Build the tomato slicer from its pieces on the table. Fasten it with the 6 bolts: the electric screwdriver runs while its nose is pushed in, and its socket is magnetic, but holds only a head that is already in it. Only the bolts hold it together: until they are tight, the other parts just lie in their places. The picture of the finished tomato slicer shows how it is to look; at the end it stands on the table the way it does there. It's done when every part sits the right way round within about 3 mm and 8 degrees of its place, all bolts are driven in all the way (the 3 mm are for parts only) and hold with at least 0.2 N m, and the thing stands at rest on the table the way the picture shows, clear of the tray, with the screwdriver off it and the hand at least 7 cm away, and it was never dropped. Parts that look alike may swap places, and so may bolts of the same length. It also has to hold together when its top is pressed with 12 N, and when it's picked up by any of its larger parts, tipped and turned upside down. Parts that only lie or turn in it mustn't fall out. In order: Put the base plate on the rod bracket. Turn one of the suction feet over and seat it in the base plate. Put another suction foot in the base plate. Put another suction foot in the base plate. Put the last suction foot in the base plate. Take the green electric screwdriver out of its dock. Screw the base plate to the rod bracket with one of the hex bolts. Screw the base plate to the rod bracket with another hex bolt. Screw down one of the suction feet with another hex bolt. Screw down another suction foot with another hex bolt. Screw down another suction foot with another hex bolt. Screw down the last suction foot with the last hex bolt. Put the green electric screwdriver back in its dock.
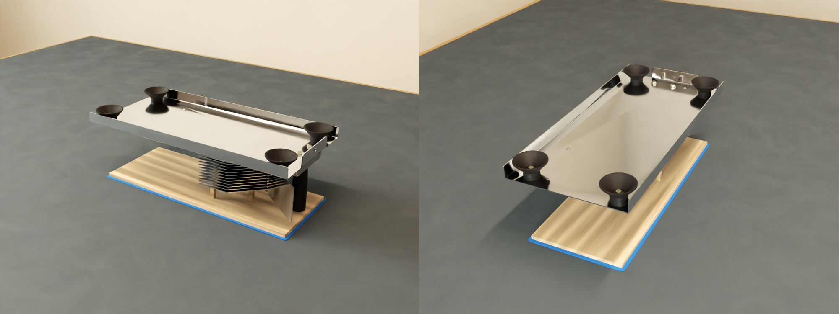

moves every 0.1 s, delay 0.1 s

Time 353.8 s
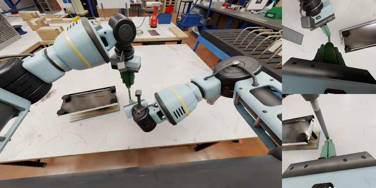C550 R487613329466554577591500541001e571546303 L486577332499600500404499529031e423541292

L501500499499519499500
L500501500499502499500
L500501500500485499500
L499500500500474499500
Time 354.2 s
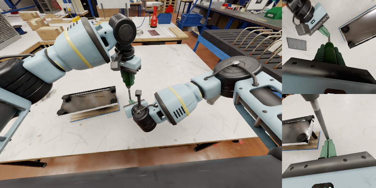C550 R486613329466554577591500541002e571546303 L487577332499600500411499545031e423541292

L499500500499469499500
L499500500499468499500
L499501499500468499500
L499500499500468499500
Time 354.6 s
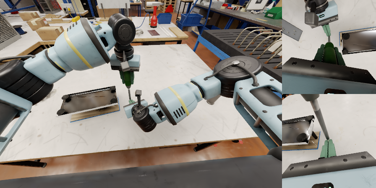C550 R486612329465553577591500541001e571546303 L486577332499600500400499497031e423543292

L499500499499468499500
L500500499499470499500
L500501499500478499500
L500501500500494499500
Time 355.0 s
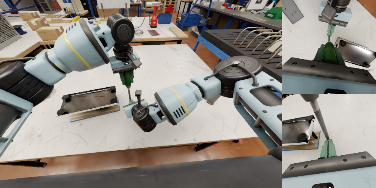C550 R486612329465553577591500541002e571546303 L485577332500600500410500457031e423544292

L501500500499506499500
L501500500
hold
hold
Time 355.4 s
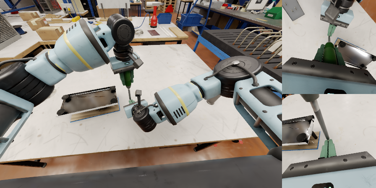C550 R486612329466553577591500541002e571546303 L485578332500600500411500455031e423544292

hold
Le516538500
hold
hold
hold
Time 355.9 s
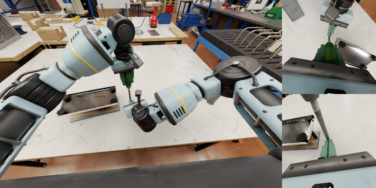C550 R486613329466554577591500541002e571546303 L485577332500600500411500455031e427553292

hold
hold
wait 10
R500500501500500501514
R500500501500500501510
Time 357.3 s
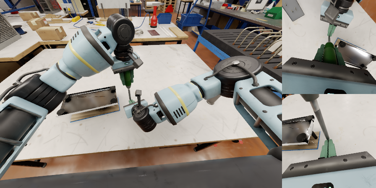C550 R486612329465553577591500541002e571546303 L485577332500600500411500455031e427553292

hold
R500500499 L499499500500500500500
hold
hold
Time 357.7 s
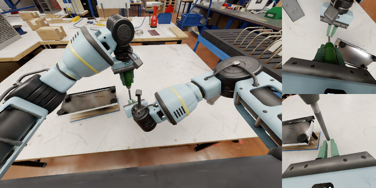C550 R486612329465553577591500541012e571546303 L485578332500600500411500455031e427554292

hold
hold
hold
hold
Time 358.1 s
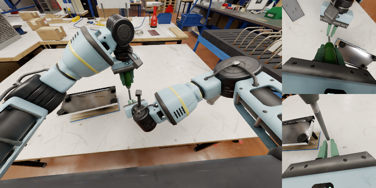C550 R486612329465553577591500541012e571546303 L485578332500600500411500455031e427554292

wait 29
R501499498 L500497500
R502497496 L500493500e498491501
R505496494498502501500 L501483500e497479502
R509496493496504503500 L500473501e497468502
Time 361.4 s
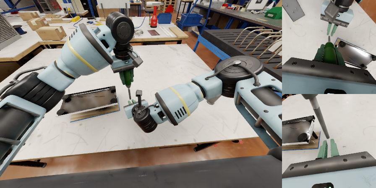C550 R487611328465553577591501541012e572545303 L485575332500600500411500455031e427552292

R513497495492507507500 L499463502e497458500
R516500497488510511500 L498456503e498450497
R518502500485513513500 L495452502e498448494
R519504503483516513500 L494451501e499448491
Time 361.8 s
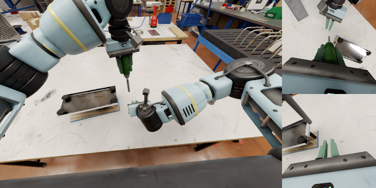C550 R494611326468561572595521524012e581547302 L484556333500600500411500455031e425529291

R519506504483517513500 L494449501e504449488
R518505506484517513500 L496447502e511449485
R519509503483518512500 L492456503e510460485
R519502505485519512500 L485457503e504463484
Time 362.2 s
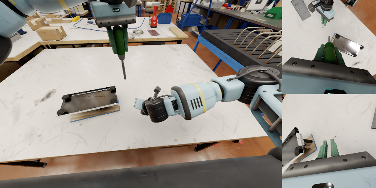C550 R501613328472572564592540495012e589550299 L482537333500600499411500455031e427512287

R519504504485519511500 L473475505e492476487
R519506504484520510500 L464490509
R519505504485520510500 L465504509
R520506503485521509500 L471519507
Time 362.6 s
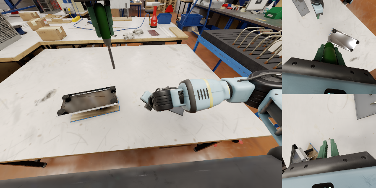C550 R511616330477583551574549454012e599553296 L468529337501600500411500455031e422503282

R520505503486522508500 L481532506e477515501
R520504503486522507500e510500496 L488542505
R520504503486522506500 L493548503
R519504504487523506500 L494548502e482522503
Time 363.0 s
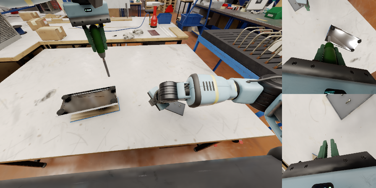C550 R518617331482590541551544426012e602554294 L462544339500600500411500455031e415508282

R519505504488523505500 L494546502
R520505505487524504500 L493546502
R520505504487524503500 L495540501
R519502504489524502500 L497529500e493511500
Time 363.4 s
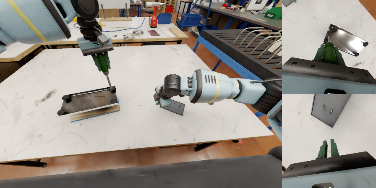C550 R527620333488595528518529406012e605555292 L459566340500600500411500455031e408520284

R520503503489525501500 L498519499
R521504503489525501500 L500510500
R521504503489525500500 L500505501
R519503504490524499500
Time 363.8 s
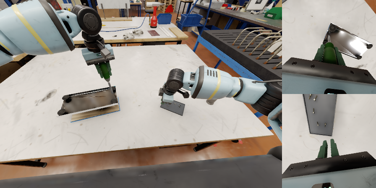C550 R536621335494599514479513403012e607557291 L459574340500600500411500455031e406524284

R517502504491522498500
R515502502492520498500
R511502501495515498500
R507502501497509499500
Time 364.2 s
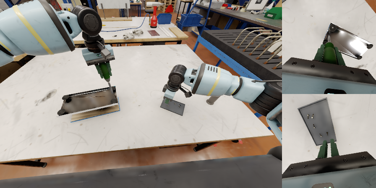C550 R543622337499600502449501414012e606558291 L459574340500600500411500455031e406524284

R503501501498504500500
hold
hold
hold
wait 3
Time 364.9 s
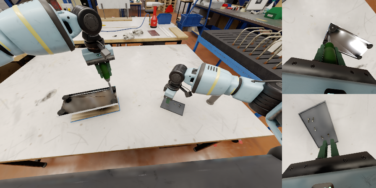C550 R544623337500600500445500417012e606558291 L459574340500600500411500455031e406524284

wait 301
R500500500500501500500
R499500500500503500500
R496500500500506500500e497497504
R491500500500511500500
R487500500500517500500
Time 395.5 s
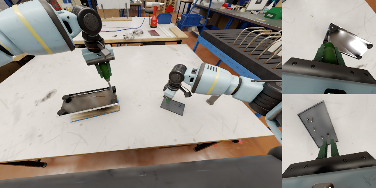C550 R543622337500600500439500421012e605556292 L459573340500600500411500455031e405524284

R483499501500523500500
R482501501500526500500
R481500501500527500500
R481499500500528500500
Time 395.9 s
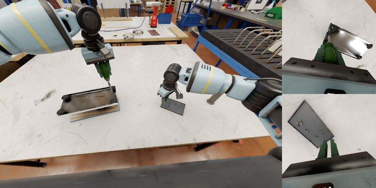C550 R537622337500600500418500443012e601558294 L459573340500600500411500455031e406524284

R480500499500528500500
R480501499500528500500e484501506
R481501500500527500500
R481500500500527500500
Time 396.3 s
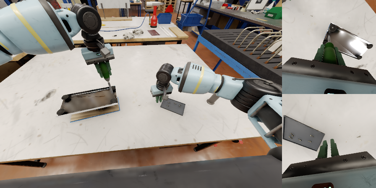C550 R528622337500600500402500483012e594559296 L459573340500600500411500455031e406524284

R481501500500528500500
R481501502500528500500
R480501502500528500500
R480500500500527500500e483501504
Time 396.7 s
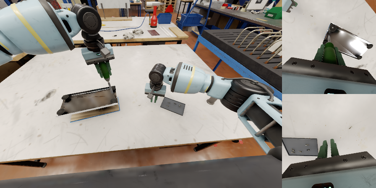C550 R520622338500600499403500525012e586561298 L459573340500600500411500455031e406524284

R481500500500527500500
R481500501501528500500
R481500501501528500500
R481499500500527500500
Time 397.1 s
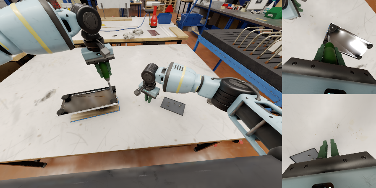C550 R511622338500600500422500563012e578562300 L459573340500600500411500455031e406524284

R482499499500525500500
R484499500500522500500e485499501
R488500500500516500500
R492500501500510500500
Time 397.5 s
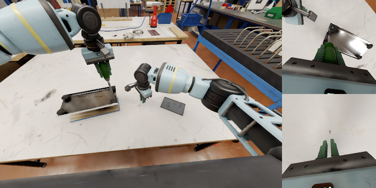C550 R504622338500600499451501587012e571564300 L459573340500600500411500455031e406524284

R496500500500505500500
hold
R500500500
hold
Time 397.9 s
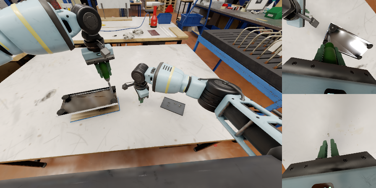C550 R501622338500600499460501592012e568564300 L459573340500600500411500455031e406524284

hold
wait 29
R500502500
R499505500
R499510500
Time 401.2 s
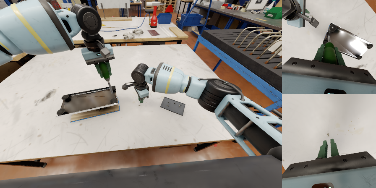C550 R501623338500600499460501592012e568564300 L459573340500600500411500455031e406524284

R500514500500499501500
R500517500
R501517500501499500500
R500513500
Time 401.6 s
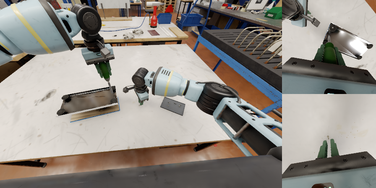C550 R501629338499600499459500591012e568567300 L459573340500600500411500455031e405524284

R500508500
R500504500
hold
hold
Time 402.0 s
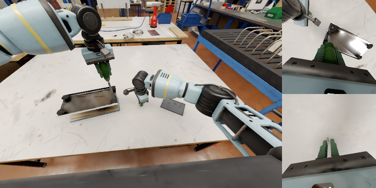C550 R501633338500600500458500591012e567569299 L459573340500600500411500455031e406524284

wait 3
R500501500
hold
R500502500
R500502500
R500502499
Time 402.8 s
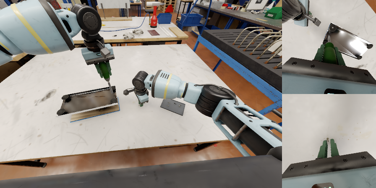C550 R501633338500600500458500591012e567569299 L459573340500600500411500455031e406524284

hold
R500501500
hold
R500502500
hold
R500500500
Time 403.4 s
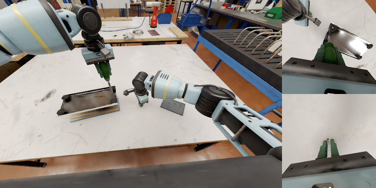C550 R501634338500600500458500591012e567570299 L459573340500600500411500455031e406524284

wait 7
R500500499500500500488
hold
hold
hold
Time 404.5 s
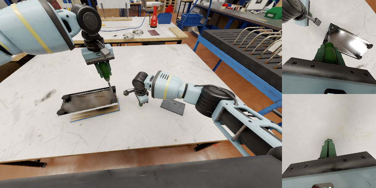C550 R501634338500600500458500591002e567570299 L459573340500600500411500455031e406524284

hold
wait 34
R500499500
R500497501 L501497500500502500500
R499493501 L503493500500506500500
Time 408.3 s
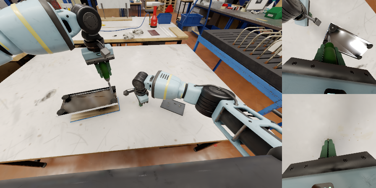C550 R501634338500600500458500591002e567570299 L459573340500600500410500456031e406524284

R498488500499500502500 L506486498500512500500
R497484498498501505500 L508479497500517500500
R496484497497502510500 L512476496500522500500
R493487496495502515500 L516478495500525500500
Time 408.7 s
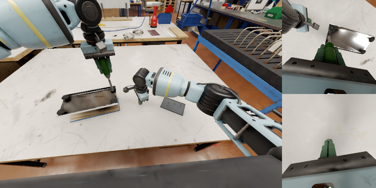C550 R500627338492600498460499592002e570568299 L463565339500600500402500480031e409521285

R490490495493503520500 L521484494500526500500
R489492495493504524500 L525491493500526500500e515494504
R489492495492504525500 L527496492500526500500
R489491495492504525500 L528500491500526500500
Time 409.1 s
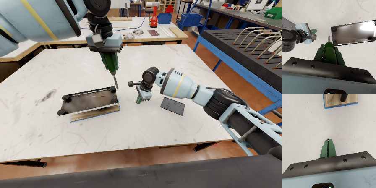C550 R496625336463592490465496593002e577574297 L471561337500600500401500515031e413520286

R488493494492504525500 L525507491500527500500
R488490496493504525500e516524487 L522509493500526500500
R489490496493505525500 L518514494500524500500e510506504
R491490496492505525500 L514517495500520500500
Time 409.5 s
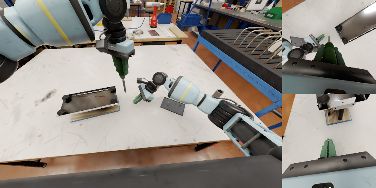C550 R491620333431570484472495596002e584582291 L482564333500600499415500553031e419521288

R491488496492504526500 L510511496500514500500
R491490495492504525500 L506508498500509500500
R492490496493504522500 L502503499500504500500
R494491496494503520500
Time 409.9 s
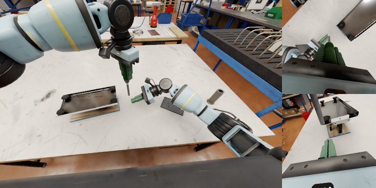C550 R487615331409538482480498598002e586593283 L486568331500600500427500568031e422523289

R496494498496502514500 L500499500500500500500
R497497499498502509500
R498498499499501504500
hold
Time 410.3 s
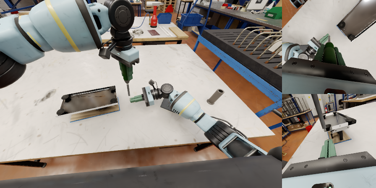C550 R485613331403519484484500599002e584600277 L486568331500600500427500569031e422523289

R500500500
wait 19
L500500500
L500502499
L500505499
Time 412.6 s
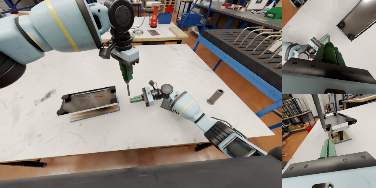C550 R485613331403519484484500599002e584601277 L486568331500600500427500569031e422523289

L500509500
L501513500
L501514500
L501512500
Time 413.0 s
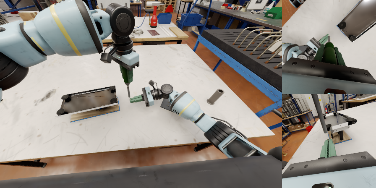C550 R485613331403519484484500599002e584600277 L486574331500600500427500569031e421527290

L501508500
R500499500 L500505500
hold
hold
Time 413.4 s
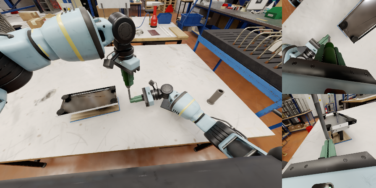C550 R485612331403519484484500599002e584600277 L486577331500600500427500569031e421528290

L500500499
hold
hold
hold
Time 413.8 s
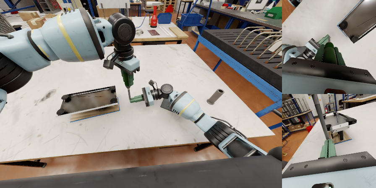C550 R485612331403519484483500599002e584600277 L486577331500600500427500569031e421528290

L500500500
L500500501499497500500
L500500501499492500500
L500501501500485500500
L499501501500479500500
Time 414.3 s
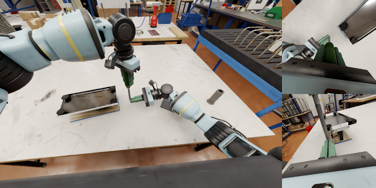C550 R485612331403519484484500599002e584600277 L486577331500600499421500562031e421528290

L499500500500480500500
L498500500500483500500
L498500500500484500500
L498500500500482500500
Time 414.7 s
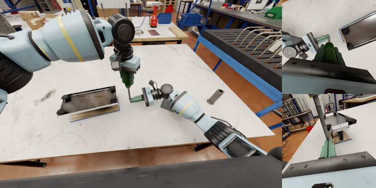C550 R485612331403519484484500599001e583600277 L486578332500600499407501537031e421528290

L499501499500476500500
L499501498500471501500
L500500498500470501500
L500500499500471500500
